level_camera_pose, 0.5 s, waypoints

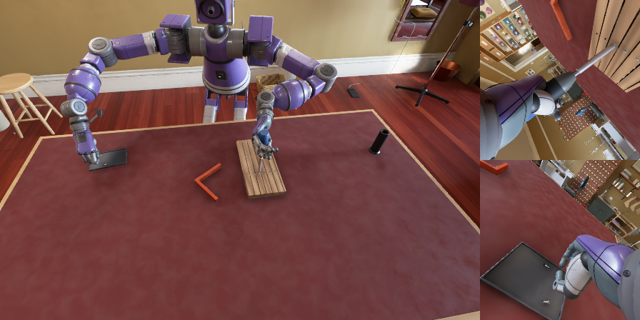R -585 760 701, 0 100 0, 34 0 -94, 2, tips 17 35 106, 18 59 108, 6 43 74, -10 40 66. L 129 601 605, 55 12 -82, 83 -16 53, 0, tips 18 -68 115, 21 -74 125, 5 -42 121, -13 -61 121. Base. Camera 789, 1 73 68, 100 -2 0
R354690425500600500534500406002t500500500i500500500m500500500r500500500 L532650401555512418583484553000t500500500i500500500m500500500r500500500 B500500500

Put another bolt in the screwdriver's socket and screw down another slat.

L532652402555512418583483553000t503480486i499510498m500506497
